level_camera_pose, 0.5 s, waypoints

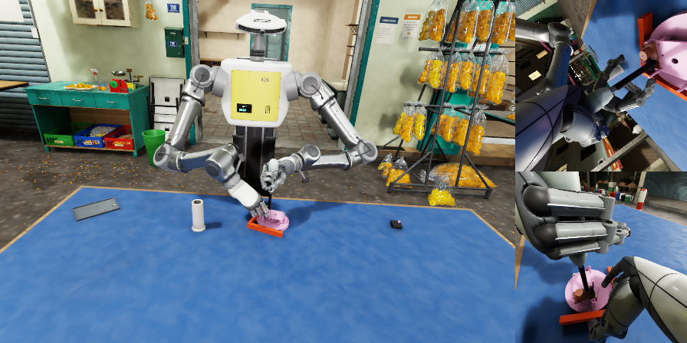R 28 572 880, 28 86 43, 68 14 -72, 43, tips 12 10 131, 16 91 132, 7 47 80, -11 44 71. L 60 452 833, -24 13 -96, 96 -11 -26, 0, tips 18 -47 133, 18 -60 134, 7 -40 79, -10 -36 73. Base. Camera 628, 2 43 90, 100 -5 0
R507643470528586543568514428043t500500500i500500500m500500500r500500500 L515613458476513404596489474000t500500500i500500500m500500500r500500500 B500500500

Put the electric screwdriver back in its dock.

R507643470528586543568514428042t500501500i500500499r500500499 L515613458476510403596489475000t500497499i500504499m500497495r500495494
